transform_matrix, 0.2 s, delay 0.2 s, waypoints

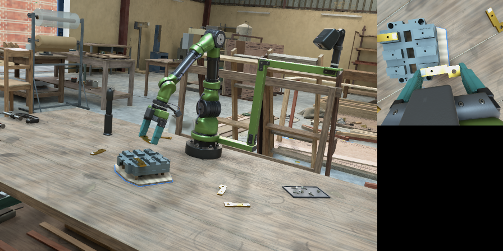R 323 -77 115, 28 -12 -95, -35 -94 1, 85. Camera 1481 820 532, -83 -51 -23, -54 83 10
matrix: 0.894 -0.350 0.280 0.323 -0.330 -0.937 -0.116 -0.077 0.303 0.012 -0.953 0.115; gripper: 0.085

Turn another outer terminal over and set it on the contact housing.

matrix: 0.840 -0.404 0.362 0.328 -0.368 -0.915 -0.167 -0.063 0.399 0.007 -0.917 0.108; gripper: 0.075
